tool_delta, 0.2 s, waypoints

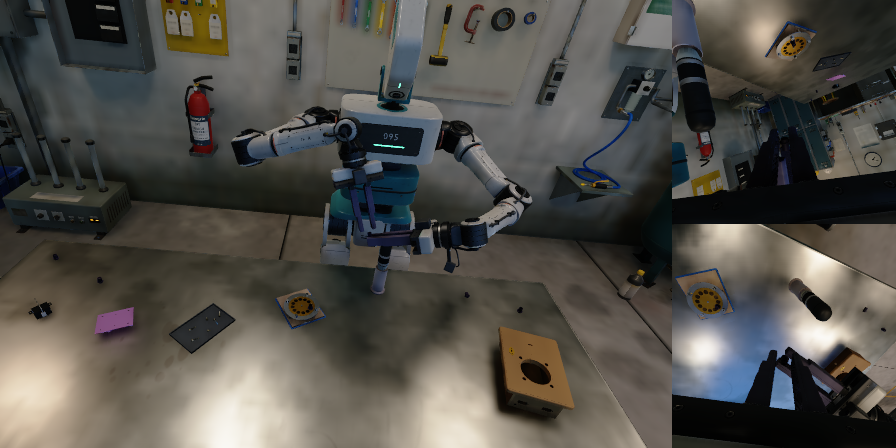R 136 565 845, 29 91 -31, 95 -24 19, 22. L 156 596 823, -87 38 30, -39 -18 -90, 15. Base. Camera 855, 5 56 83, 100 -9 0

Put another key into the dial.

R500500512500500500500 L500500500500500500485 B500500500
